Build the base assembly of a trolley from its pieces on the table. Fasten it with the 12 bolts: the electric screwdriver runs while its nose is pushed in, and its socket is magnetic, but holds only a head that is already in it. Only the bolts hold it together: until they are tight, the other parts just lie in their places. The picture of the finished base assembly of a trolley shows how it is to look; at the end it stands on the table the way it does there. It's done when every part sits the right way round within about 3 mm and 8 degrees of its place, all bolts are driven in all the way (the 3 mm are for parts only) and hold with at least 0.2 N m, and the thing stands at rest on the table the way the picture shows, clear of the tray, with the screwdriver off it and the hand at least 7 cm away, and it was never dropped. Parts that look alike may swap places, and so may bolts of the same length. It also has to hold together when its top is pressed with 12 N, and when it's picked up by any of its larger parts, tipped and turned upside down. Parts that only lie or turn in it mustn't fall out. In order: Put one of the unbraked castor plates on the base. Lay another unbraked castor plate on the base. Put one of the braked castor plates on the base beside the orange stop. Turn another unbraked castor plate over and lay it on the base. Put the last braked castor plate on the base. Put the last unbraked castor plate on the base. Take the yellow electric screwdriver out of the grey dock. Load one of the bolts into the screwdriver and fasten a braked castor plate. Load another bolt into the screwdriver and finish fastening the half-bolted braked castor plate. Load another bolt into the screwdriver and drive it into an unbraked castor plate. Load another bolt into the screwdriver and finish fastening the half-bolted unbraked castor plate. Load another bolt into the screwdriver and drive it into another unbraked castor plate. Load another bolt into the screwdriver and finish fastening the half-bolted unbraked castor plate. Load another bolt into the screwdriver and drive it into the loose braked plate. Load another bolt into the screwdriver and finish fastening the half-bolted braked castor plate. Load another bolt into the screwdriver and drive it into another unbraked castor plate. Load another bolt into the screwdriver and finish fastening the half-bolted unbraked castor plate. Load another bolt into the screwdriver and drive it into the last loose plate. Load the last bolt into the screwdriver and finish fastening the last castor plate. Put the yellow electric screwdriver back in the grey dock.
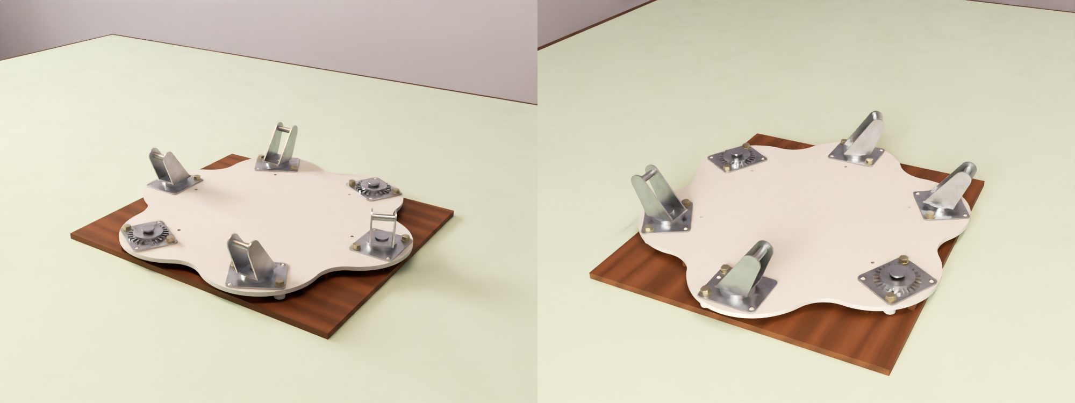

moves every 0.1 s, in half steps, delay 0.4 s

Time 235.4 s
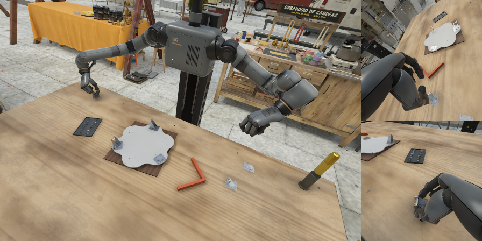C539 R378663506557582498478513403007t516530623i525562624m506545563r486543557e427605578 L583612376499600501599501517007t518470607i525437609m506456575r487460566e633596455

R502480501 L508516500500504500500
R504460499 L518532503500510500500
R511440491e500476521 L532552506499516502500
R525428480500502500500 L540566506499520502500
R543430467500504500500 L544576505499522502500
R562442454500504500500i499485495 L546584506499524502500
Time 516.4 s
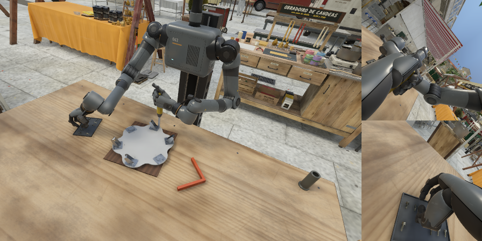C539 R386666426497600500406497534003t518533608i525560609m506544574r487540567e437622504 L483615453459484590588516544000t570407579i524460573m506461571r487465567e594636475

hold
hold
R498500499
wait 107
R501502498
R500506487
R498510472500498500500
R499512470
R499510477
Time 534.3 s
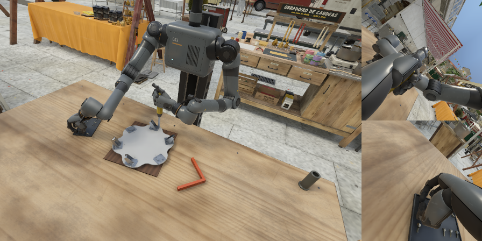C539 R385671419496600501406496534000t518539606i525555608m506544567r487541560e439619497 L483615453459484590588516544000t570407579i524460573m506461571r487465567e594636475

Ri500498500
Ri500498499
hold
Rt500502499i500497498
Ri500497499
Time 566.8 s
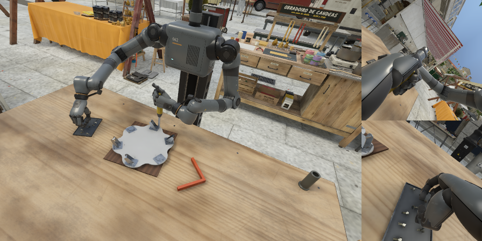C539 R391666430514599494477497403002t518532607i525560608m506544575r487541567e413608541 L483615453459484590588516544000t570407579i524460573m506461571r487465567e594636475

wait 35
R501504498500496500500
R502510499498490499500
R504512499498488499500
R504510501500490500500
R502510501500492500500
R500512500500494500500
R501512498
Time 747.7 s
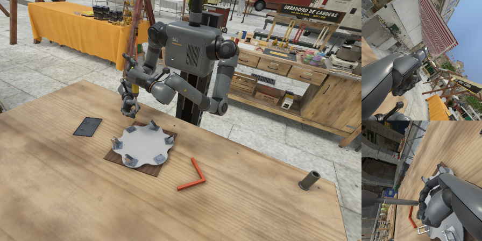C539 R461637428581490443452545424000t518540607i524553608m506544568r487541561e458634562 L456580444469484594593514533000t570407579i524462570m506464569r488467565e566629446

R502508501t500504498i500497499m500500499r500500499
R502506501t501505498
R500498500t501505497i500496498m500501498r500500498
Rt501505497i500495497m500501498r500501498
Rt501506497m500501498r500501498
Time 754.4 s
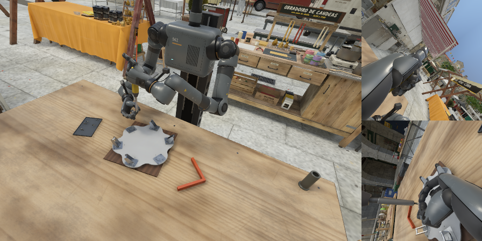C539 R461639429581490443452545424000t518539607i525554608m506544569r487541562e458634562 L456580444469484594593514533000t570407579i524462570m506464569r488467565e566629446

hold
R499500502
R489508509 L506490495498498499500
R473520519 L510480486498496499500
R456526522504490507500 L522488469498492499500
R444526520508478515500 L535504452498488499500
R440520511512468522500 L547516435500482500500
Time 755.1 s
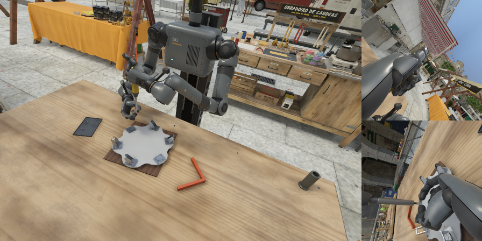C539 R460639429581490443452545424002t517533608i525560609m506544575r487540567e458634562 L456580444469484594593514533000t570407579i524462570m506464569r488467565e566629446

R443510501514462529500 L555522423500480500500
R445504496512458535500 L561524418498478499500m500498494
R447504494510456536500 L561522418498478499500
R447502494508456536500 L560526420498480499500
R449502495506456535500 L558530426498480499500
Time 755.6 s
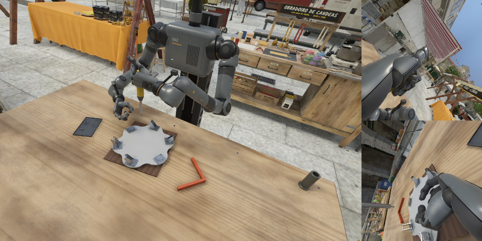C539 R449646434589502455459545420002t517533608i525560609m506544575r487540567e445630561 L464580433460484590590514542000t570407579i524462570m506464569r488467565e572630446

R449502495502456536500 L552536432498482499500i500499495
R451504497497458537500 L540540443500486500500
R451504497495458538500 L526554462500490500500
R452504498493456538500 L515562484498494499500
R454504499490456534500 L506560495m500498494
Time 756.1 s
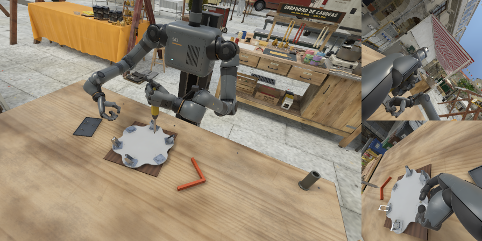C539 R434648434593535495480541411002t517533608i525560609m506544575r487540567e424620543 L480587410442485580579513560000t570407579i524462570m506464569r488467565e582630450

R456506499486458533500 L500552500
R456506499482458532500 L499540502
R454506501480456532500 L499528502
R454506501479456529500 L499514502
R456504501477458528500 L501504502
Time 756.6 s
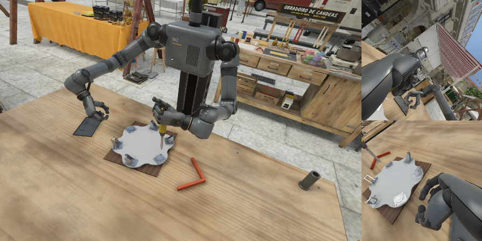C539 R420651434571565527506533406002t517533608i525560609m506544575r487540567e416611527 L486602400435485574573514567000t570407579i524463570m506464569r488467565e584632454

R455506503473458525500
R455508505472456523500
R455510505471456520500
R452510506468456517500
R452514506466458515500
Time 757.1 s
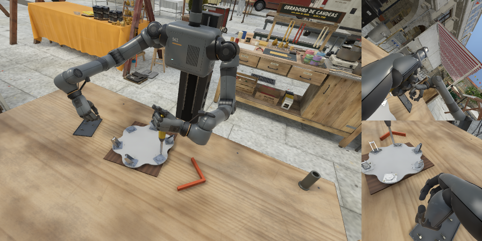C539 R406653434536587534537520409002t517533608i525560609m506544575r487540567e413605520 L486609400435485575573514567000t570407579i524463570m506464568r488467565e583633456

R456518507467460513500
R462524507472464508500 L499498502
R467530505477470506500
R480530502486482504500
R491528501493494502500
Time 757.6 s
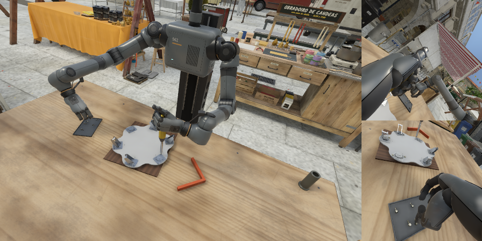C539 R392657435508599515569505428002t517533608i525560609m506544575r487540567e412603519 L486609401435485575573514567000t570407579i524463570m506464568r488467565e583633456

R498516501
R499504502500500500500
hold
hold
hold
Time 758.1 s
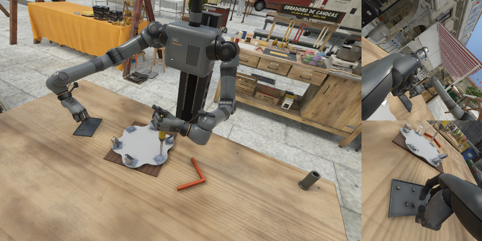C539 R384665435502600498583497444002t517533608i525560609m506544575r487540567e413604516 L486609401435485575573514567000t570407579i524463570m506464568r488467565e583633456

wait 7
L500500500
L500504500
L499504502
L499504502
L502504501
L502502501
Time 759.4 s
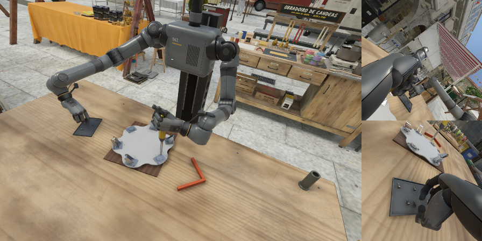C539 R384665436502600498583497444002t517533608i525560609m506544575r487540567e413604516 L486610401435485575573514567000t570407579i524463570m506464568r488467565e583633456

L500502500
hold
L499500502
L501500502
L502500501
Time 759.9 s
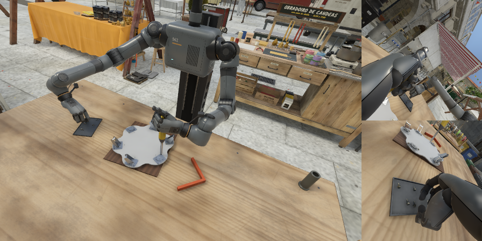C539 R384665436502600498583497444002t517533608i525560609m506544575r487540567e413604516 L486611401435485575573514567000t570407579i524463570m506464568r488467565e583633456

hold
hold
hold
hold
hold
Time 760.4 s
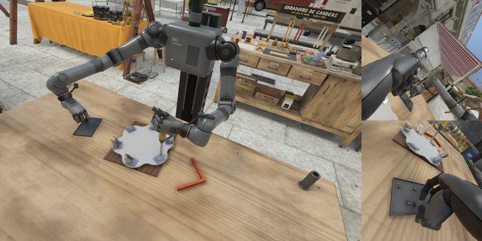C539 R384665436502600498583497444002t517533608i525560609m506544575r487540567e413604516 L486612401435485575573514567000t570407579i524463570m506464568r488467565e583634456

hold
L499502502
L499506502
L500510500
L500510500
L502512501r500497494
hold
R501502498 L501508498
L501510498
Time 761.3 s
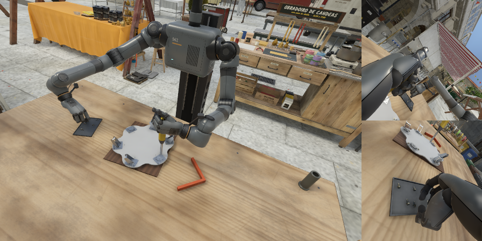C539 R384665436502600498583497444002t517533608i525560609m506544575r487540567e413604516 L486613401435485575573514566000t570407579i524463570m506464568r488467565e582634456

hold
hold
hold
hold
Le489504507
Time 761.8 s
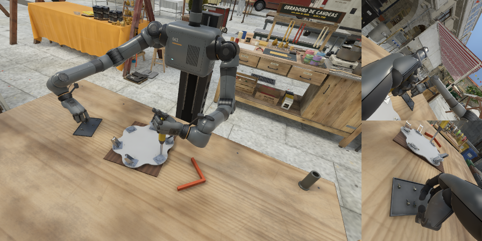C539 R385665436502600498583497444002t517533608i525560609m506544575r487540567e414604515 L486614401435486575573514566000t570407579i524463570m506464569r488467565e582634456

L501510498
hold
L501510496
L501510496
hold
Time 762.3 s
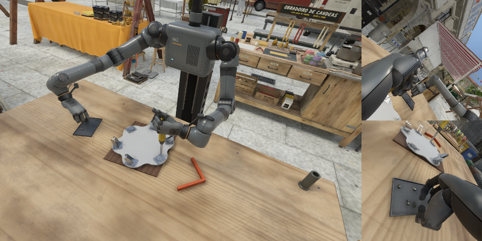C539 R385665436502600498583497444002t517533608i525560609m506544575r487540567e414604515 L486614401435486575573514566000t570407579i524463570m506464569r488467565e582634457

L501510498
L501512498
hold
hold
hold
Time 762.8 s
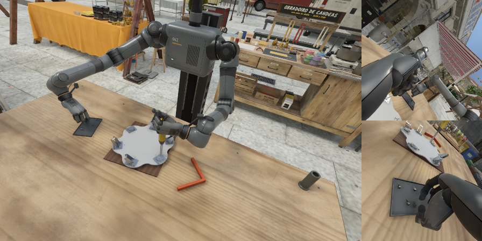C539 R384665436502600498583497444002t517533608i525560609m506544575r487540567e414604515 L486615401435486575574514566000t570407579i524463570m506464569r488467565e581634457

L503510497
L503512497
hold
hold
hold
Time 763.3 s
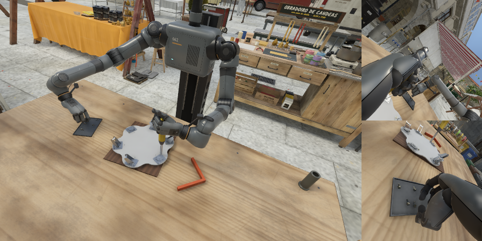C539 R385665436502600498583497444002t517533608i525560609m506544575r487540567e414604515 L486615401435487575574514566000t570407579i524463570m506464569r488467565e581634457

L501510496
hold
L501510496
hold
L501512496
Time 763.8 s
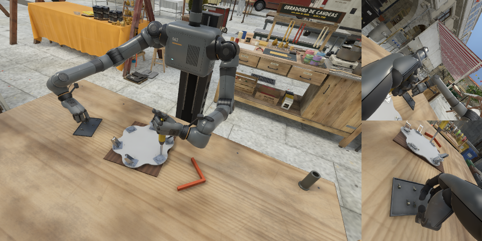C539 R384665436502600498583497444002t517533608i525560609m506544575r487540567e414604515 L486615401435487575574514566000t570407579i524463570m506464569r488467565e581634457

hold
hold
Lm500498493
hold
R502508501
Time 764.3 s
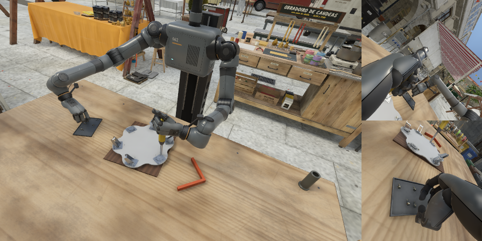C539 R385665436502600498583497444002t517533608i525560609m506544575r487540567e414604515 L486615401435486575574514566000t570407579i524463570m506464569r488467565e581634457

R503514503
R501516504
R499516504
R500514500502500501500
R501510498
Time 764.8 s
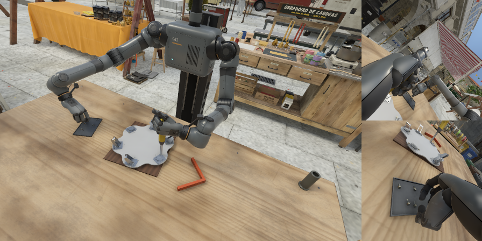C539 R385666436502600498583497444002t517533608i525560609m506544575r487540567e414604516 L486615401435487575574514566000t570407579i524463570m506464568r488467565e581634457

R501508498
R500510500
hold
hold
hold
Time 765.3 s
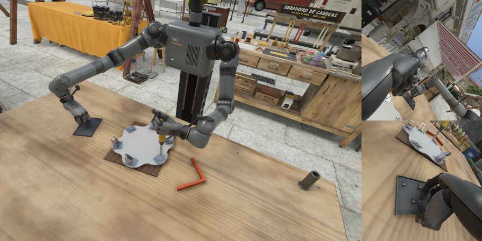C539 R385669437502600498583497444002t517533608i525560609m506544575r487540567e414605515 L486615401435487575574514566000t570407579i524463570m506464568r488467565e581634457

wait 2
Rt500502500i500498500
R501502498t500503499i500498499m500500499
Rt500504499i500498499m500500497r500500497
Ri500498499
Rt500502499m500500497r500500497
Rt500502499m500500497r500500497
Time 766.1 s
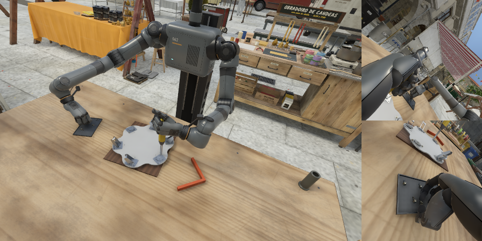C539 R385670437502600498583497444001t518534608i525559609m506544575r487540567e415605515 L486615401435487575574514566000t570407579i524463570m506464568r488467565e581634457

Ri500499500m500500497r500500497
Ri500499500m500500497r500500497
Rt500501500i500498500m500500497r500501498
hold
Rm500501498r500501499
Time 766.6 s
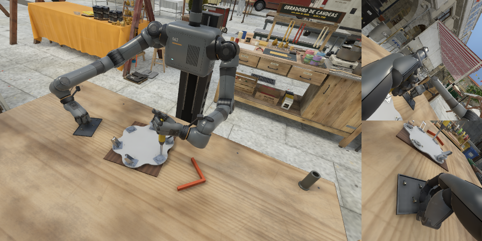C539 R385671437502600498583497444000t518538606i525556607m506544570r487540562e415605515 L486615401435487575574514566000t570407579i524463570m506464568r488467565e581634457

Rt500501500i500499500
Rt500502500
Ri500499500
hold
Ri500498499
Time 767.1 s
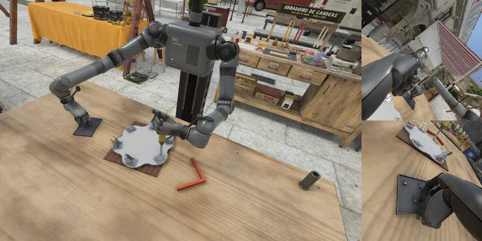C539 R385671437502600498583497444000t518539606i525554608m506544566r487541559e415605515 L486615401435487575574514566000t570407579i524463570m506464568r488467565e581634457

hold
hold
Rt501502499
hold
R499502498500502500500
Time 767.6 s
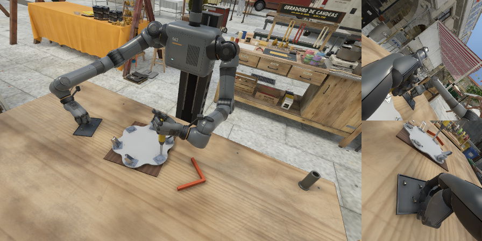C539 R385671437502600498583497444000t517539607i525554608m506545566r487541559e415605515 L486615401435487575574514566000t570407579i524463570m506464568r488467565e581634457

R502500494500506500500
R507496490500512500500t500502500m500499501
R513496483500522500500t500501500i500499500
R517500478500530500500r500500501
R517502478500534500500t500502499m500500501
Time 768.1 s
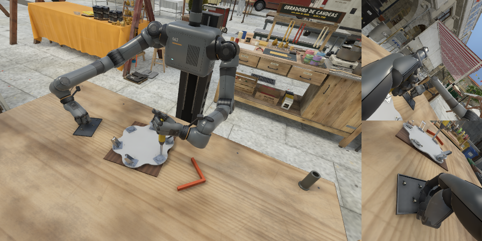C539 R385671437502600498582497443000t518539607i525554608m506545566r487541559e415605515 L486615401435487575574514566000t570407579i524463570m506464568r488467565e581634457

R517500480500534500500
R511500485498536499500i500498499m500500501
R507500492498536499500r500500501e501512538
R504500495500536500500
R504502495500536500500
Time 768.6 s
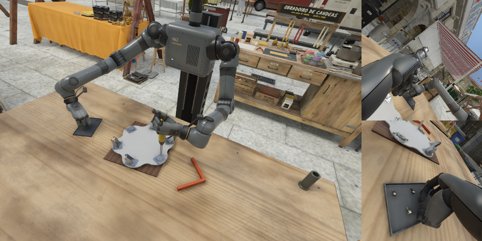C539 R389670432502600498566498425000t517539607i525554608m506544567r487541560e416609521 L486615401435487575574514566000t570407579i524463570m506464568r488467565e581634457

R504502495500536500500m500500501
R504500495500538500500
R504500495500538500500
R504502495500536500500
R504502495500536500500
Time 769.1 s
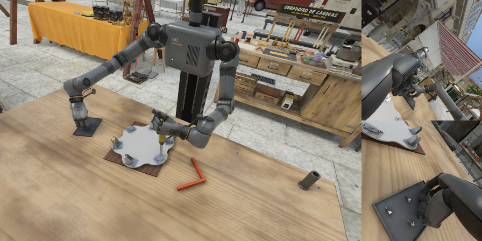C539 R391670430501600498532497405000t517539607i525554608m506544568r487541561e417613532 L486615401435487575574514566000t570407579i524463570m506464568r488467565e581634457

R504502493500536500500
R504502495500536500500
R504502495500538500500
R504502495500538500500t501502499
R504502495500536500500
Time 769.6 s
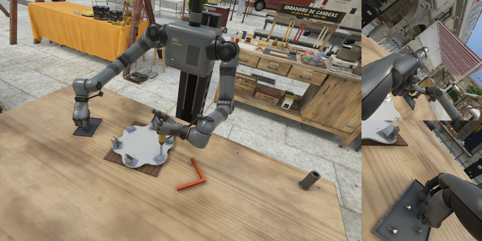C539 R391670429500600497501497400000t517539607i525554608m506544569r487541561e420617537 L486615401435487575574514566000t570407579i524463570m506464568r488467565e581634457

R504502495499536502500
R504502493499536502500
R504502493500536500500
R504502495502538501500
R502502494502536501500
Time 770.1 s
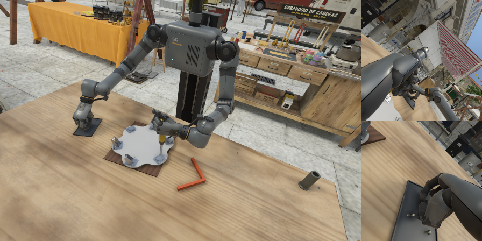C539 R392670428500600497466497406000t517539607i525554608m506544569r487541561e427623537 L486615401435487575574514566000t570407579i524463570m506464568r488467565e581634457

R502502494500534500500
R504504495500528500500
R503506497502520501500
R501506496502512501500
hold
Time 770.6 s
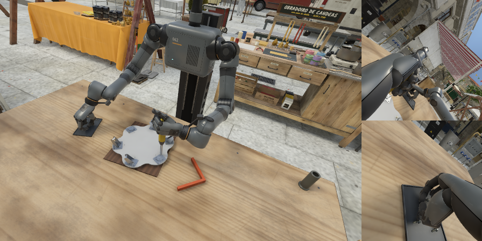C539 R393670427499600497436497424000t517539607i525554608m506544569r487541561e435629533 L486615401435487575574514566000t570407579i524463570m506464568r488467565e581634457

hold
hold
hold
hold
Rt500501500i500499500
